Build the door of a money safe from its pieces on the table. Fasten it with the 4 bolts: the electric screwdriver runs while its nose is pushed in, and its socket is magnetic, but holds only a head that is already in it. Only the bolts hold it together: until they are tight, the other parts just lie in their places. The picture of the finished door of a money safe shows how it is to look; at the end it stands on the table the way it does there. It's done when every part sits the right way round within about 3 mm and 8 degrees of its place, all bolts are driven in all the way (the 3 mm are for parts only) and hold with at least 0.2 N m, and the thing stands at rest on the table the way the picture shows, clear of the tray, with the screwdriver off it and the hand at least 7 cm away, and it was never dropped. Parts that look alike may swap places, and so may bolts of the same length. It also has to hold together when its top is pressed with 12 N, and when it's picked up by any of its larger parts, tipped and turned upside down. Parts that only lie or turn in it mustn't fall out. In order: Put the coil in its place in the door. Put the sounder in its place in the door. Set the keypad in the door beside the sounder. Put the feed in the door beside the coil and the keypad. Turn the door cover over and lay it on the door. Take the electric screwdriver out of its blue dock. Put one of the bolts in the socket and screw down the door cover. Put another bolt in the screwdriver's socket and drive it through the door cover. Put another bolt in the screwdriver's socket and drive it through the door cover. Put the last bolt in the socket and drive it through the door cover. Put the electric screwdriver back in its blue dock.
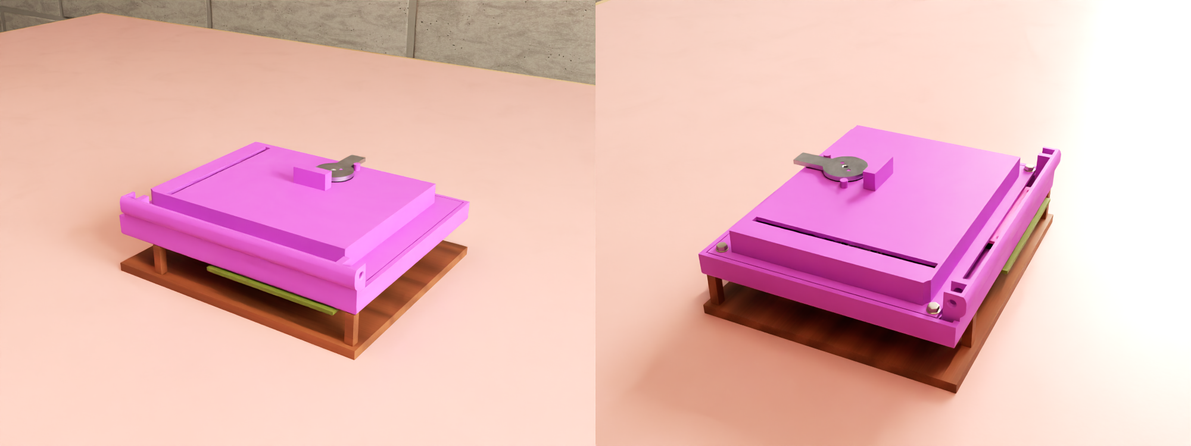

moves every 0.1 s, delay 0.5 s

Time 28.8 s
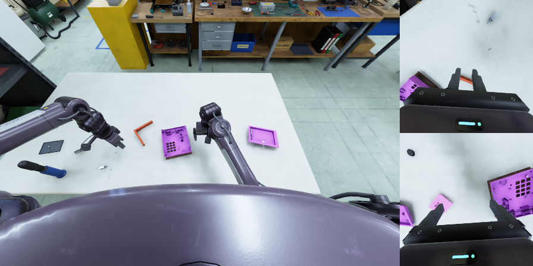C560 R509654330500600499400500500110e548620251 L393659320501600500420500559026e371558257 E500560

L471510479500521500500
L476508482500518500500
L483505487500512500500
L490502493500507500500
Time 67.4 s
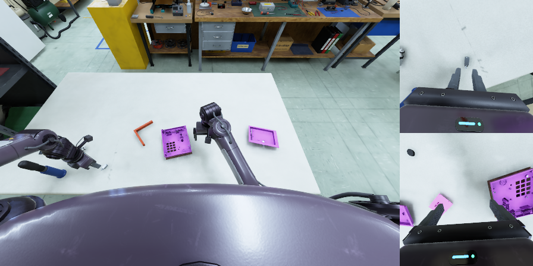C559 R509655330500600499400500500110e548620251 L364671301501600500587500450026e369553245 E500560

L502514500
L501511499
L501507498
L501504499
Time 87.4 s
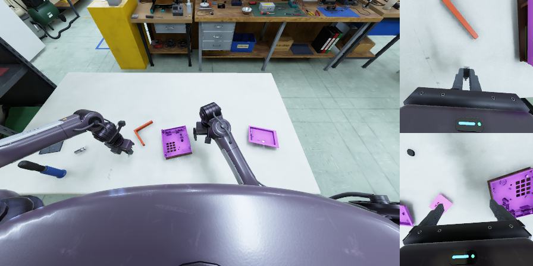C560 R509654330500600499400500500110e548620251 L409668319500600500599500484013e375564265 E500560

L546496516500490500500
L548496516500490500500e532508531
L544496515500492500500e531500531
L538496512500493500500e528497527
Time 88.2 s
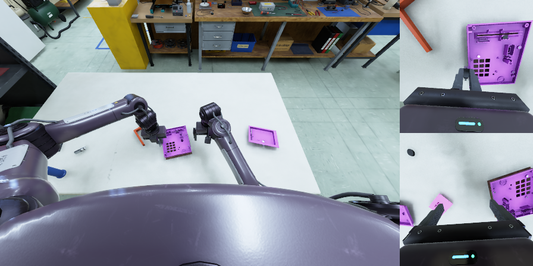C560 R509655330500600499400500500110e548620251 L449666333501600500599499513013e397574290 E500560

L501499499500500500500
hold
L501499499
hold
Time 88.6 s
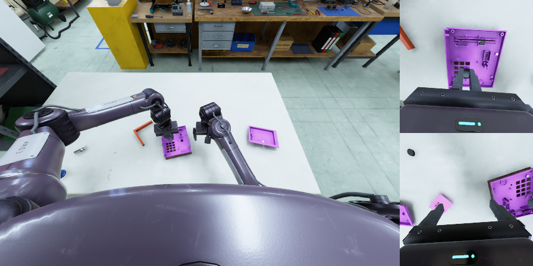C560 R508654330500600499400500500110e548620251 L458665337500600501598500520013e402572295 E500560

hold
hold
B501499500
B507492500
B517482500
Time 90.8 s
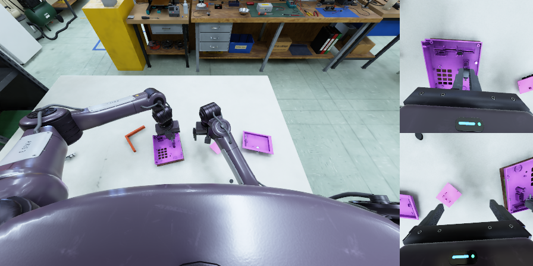C560 R508654330500600499400500500110e548620251 L459665337500600501598499520013e403573296 E500560

hold
hold
hold
hold
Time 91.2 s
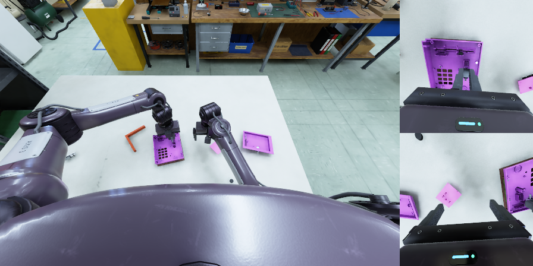C560 R508654330500600499400500500110e548620251 L460665337500600501598499520013e403573296 E500560

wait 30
L500501500500499500500
L500503500500498500500
L500506500500497500500
L500509500
L500509499
L501508499
L501506499
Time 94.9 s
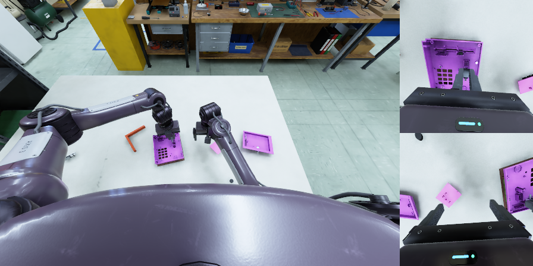C560 R508654330500600499400500500110e548620251 L459666337501600501598499521013e403573296 E500560

L501504499
L501502499
hold
hold
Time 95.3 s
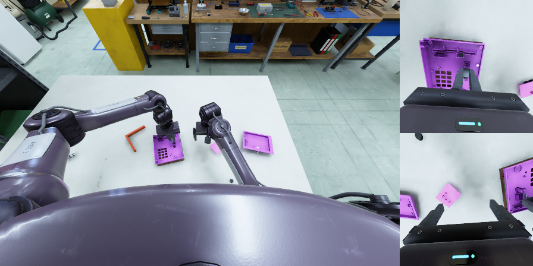C560 R508654330500600499400500500110e548620251 L459669338501600500597499523013e404575295 E500560

hold
hold
hold
hold
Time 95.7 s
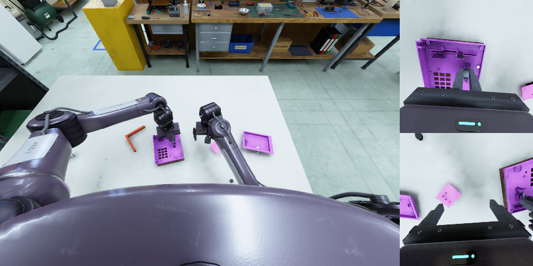C560 R508654330500600499400500500110e548620251 L459671338501600501597499523013e405575295 E500560

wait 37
L501501499
L501502499500499501500
L501502499
hold
L502500499
hold
hold
L500499499
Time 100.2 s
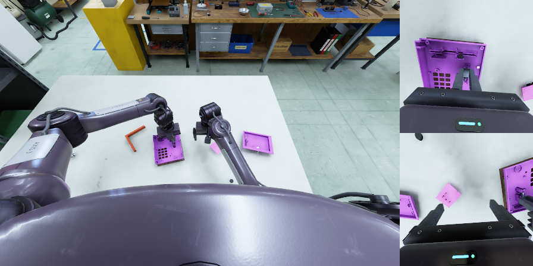C560 R508654330500600499400500500110e548620251 L459672338500600500597500524013e405576296 E500560

hold
L499499499
hold
L500499498
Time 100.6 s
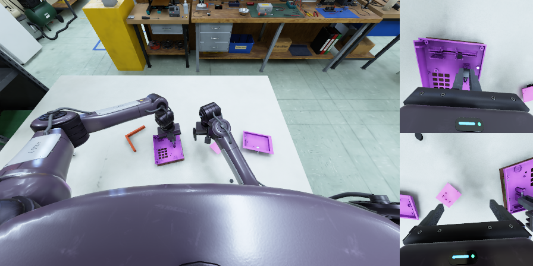C560 R508654330500600499400500500110e548620251 L460673338500600500597500524013e406576296 E500560

L501500497
hold
hold
L502499499
L501500499
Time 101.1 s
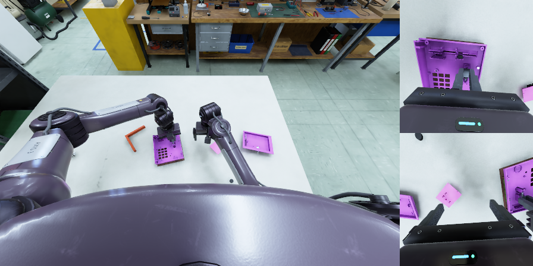C560 R508654330500600499400500500110e548620251 L459673338500600501597500524013e405576296 E500560

hold
L500501499
L500503499
L500503499
L500502500
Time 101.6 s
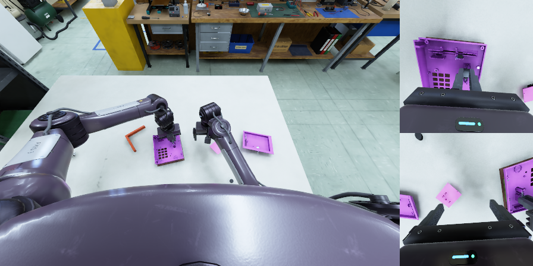C560 R508654330500600499400500500110e548620251 L460673337500600501597500524013e406576296 E500560

hold
L501500499
hold
hold
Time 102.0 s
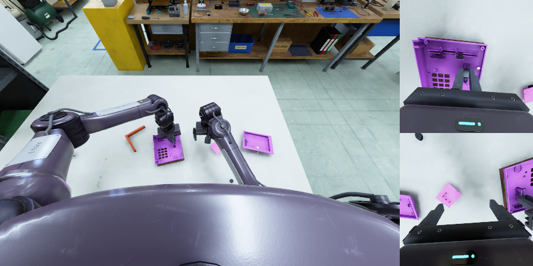C560 R508654330500600499400500500110e548620251 L459674338500600500597500524013e406577296 E500560

hold
hold
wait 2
L501500499500500500514
L501500499500500500509
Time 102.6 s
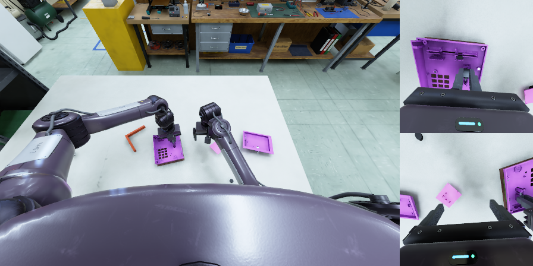C560 R508654330500600499400500500110e548620251 L459675338500600500597500524013e406577296 E500560

hold
hold
hold
hold
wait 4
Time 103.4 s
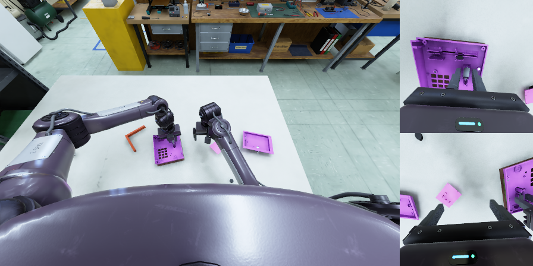C560 R508654330500600499400500500110e548620251 L459675338500600500597500524022e406577296 E500560

hold
L500498499
L500497499
L501495499
L501492499
L500487499
L500484499
L500481499
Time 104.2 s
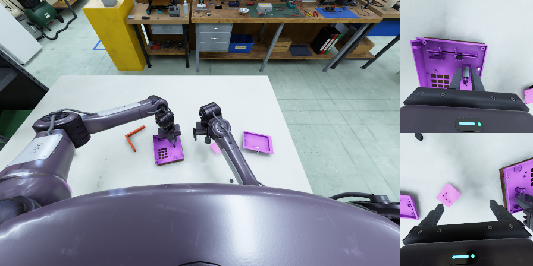C560 R508654330500600499400500500110e548620251 L459675338500600500597500524022e406577296 E500560

L501480499e497487504
L501484499
L500491499e500490504
L500496499
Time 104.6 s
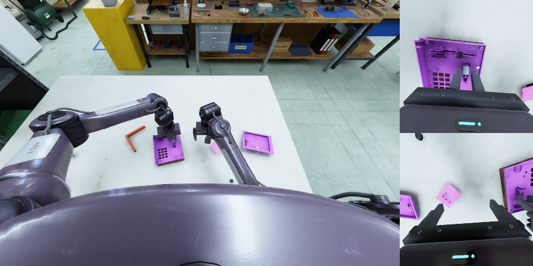C560 R508654330500600499400500500110e548620251 L459670338500600500597500524022e405575296 E500560

L501498499
hold
hold
hold
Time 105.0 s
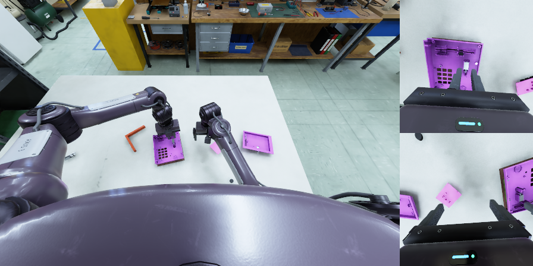C560 R508654330500600499400500500110e548620251 L459663338500600500597500524022e403570297 E500560

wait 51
R501499500
R501499504502499500500
R501498510506496499500
R502496516510494497500
R502494523513492497500
R501492529516489496500
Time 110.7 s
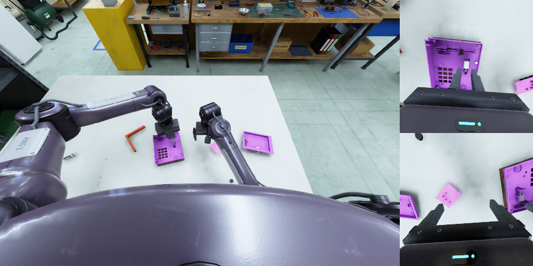C560 R508654330500600499400500500110e548620251 L459663338500600500597500524022e403570297 E500560

R500490533518486495500
R499489536520483495500
R498488537521480494500
R498487535522477494500
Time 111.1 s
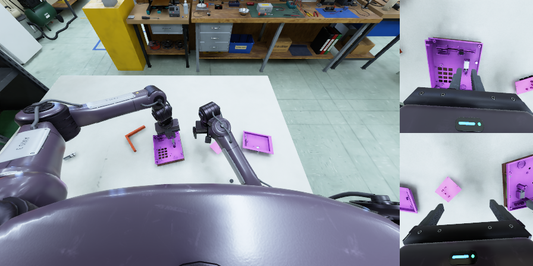C560 R509653335503600508400503495110e551620253 L459663338500600500597500524022e404570297 E500560

R497488532521475493500
R498491528520473492500e539479522
R501496522518472492500e541474521
R507502515514470491500e542470518 L500499499
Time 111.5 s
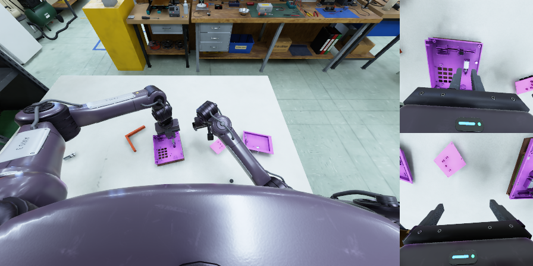C560 R508649351505592538405516473110e564617263 L459663338500600500597500524022e403570297 E500560

R514508508510470491500e542467514
R524514501507471491500e542464510
R535519493503472491500e542460506
R546522485498474491500e540458501
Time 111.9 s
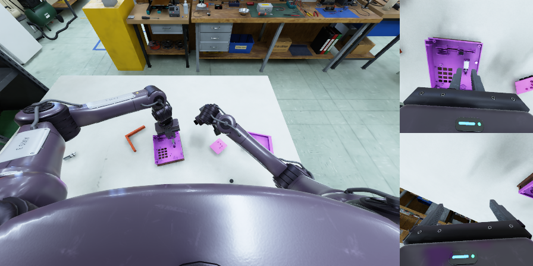C560 R507645365495576565424539448110e582607272 L459663338500600500597500524022e403570297 E500560

R557523478494477493500e538457495
R566522471491481494500e535457490
R571518465488485496500e531459485
R572512458486488499500e527462480
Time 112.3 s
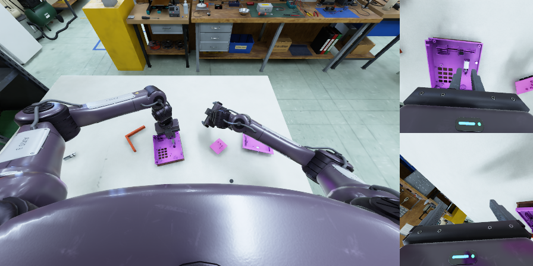C560 R513649368477569569454555430110e596596276 L459663337500600500597500524022e403570297 E500560

R571507453485492502500e523464476
R567502449485495504500
R560497448485498506500e515473472
R550493447486500508500
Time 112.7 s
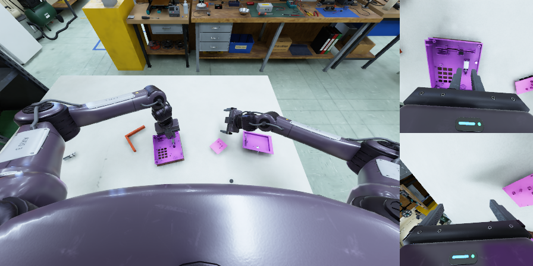C560 R541660358464578551490551415110e616572271 L459663337500600500597500524022e403569297 E500560

R541489450487502509500
R532489452488503510500
R524487458491504511500
R517487463493505511500
